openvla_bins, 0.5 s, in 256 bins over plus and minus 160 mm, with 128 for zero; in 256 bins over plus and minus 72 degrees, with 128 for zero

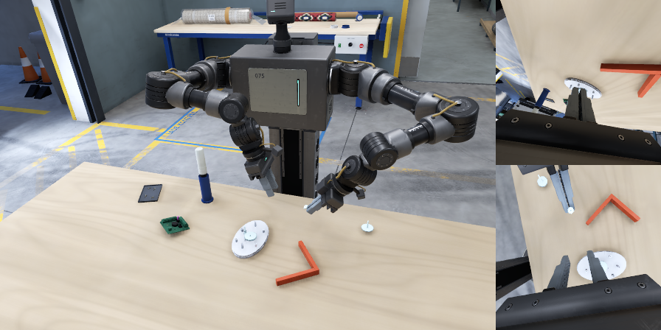R 76 76 1180, 41 84 37, -34 51 -79, 33. L 199 138 1172, -54 58 61, -15 64 -75, 2. Base. Camera 865, -7 -85 -52

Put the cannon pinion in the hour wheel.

128 128 128 128 128 128 77 68 112 142 120 133 150 0 128 128 128
